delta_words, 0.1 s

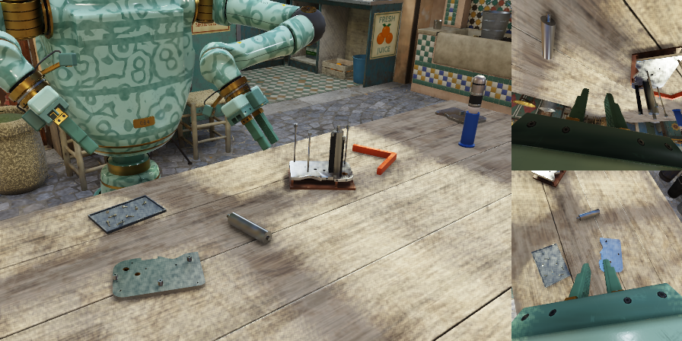R -304 327 814, 64 77 -1, 39 -34 -85, 24. L 31 393 1012, 55 79 -26, 47 -4 88, 30. Base. Camera 553, 0 42 91, 100 0 0

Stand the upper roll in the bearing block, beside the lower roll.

R right 0 tipaway 0 L left 38 down 31 near 30 cw 6 tipleft 2 B500500500
